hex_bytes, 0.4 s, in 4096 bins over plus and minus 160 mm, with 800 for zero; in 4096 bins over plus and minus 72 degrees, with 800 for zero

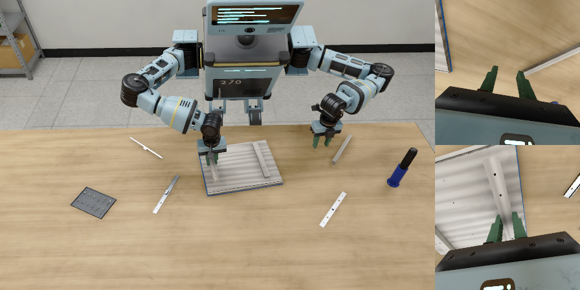R -19 1055 895, 0 100 0, -98 0 -20, 21. L 432 1006 950, 0 100 -1, 98 0 20, 41. Base. Camera 1871, 0 73 68, 100 0 0

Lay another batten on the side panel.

7FC7BD839800800800FF8800800800800800800A13800800800
